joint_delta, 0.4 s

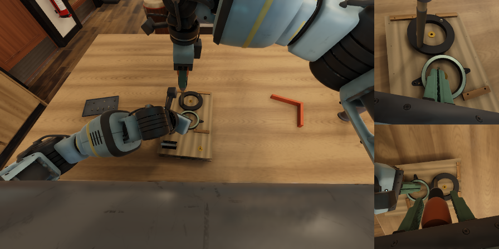R joints 127 8 -84 80 -89 93 -21, 546 19 194, 9 5 -99, 100 3 9, 52. L joints 78 26 -68 124 24 -83 -130, 484 15 49, 58 -34 -75, -50 -87 1, 2. Torso joints 350. Base. Camera 199 0 475, 51 1 -86, 1 -100 0

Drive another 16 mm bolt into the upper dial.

R507497492501498501910500 L495500492483503501497498 B500500500
